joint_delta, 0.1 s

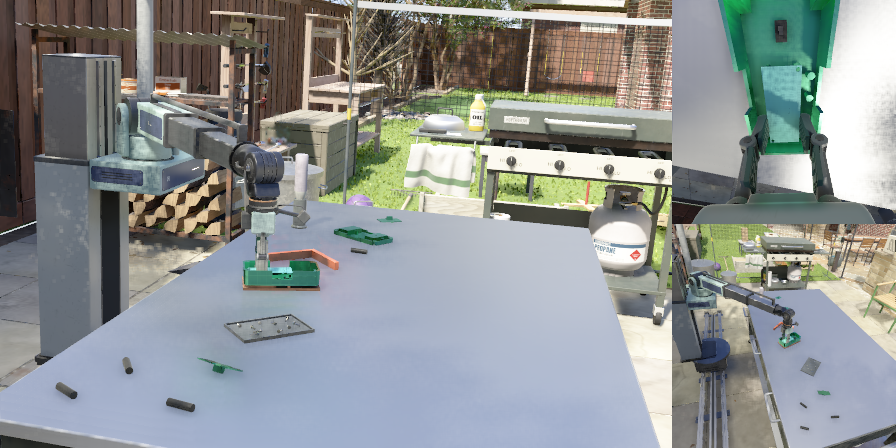R joints 48 89 206 210 0 -90 111, 636 -645 41, 0 1 -100, 36 -93 0, 38. Torso joints 555. Base. Camera 1167 -2313 555, -21 95 -23, 97 23 5

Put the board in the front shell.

R500495500500500506500490
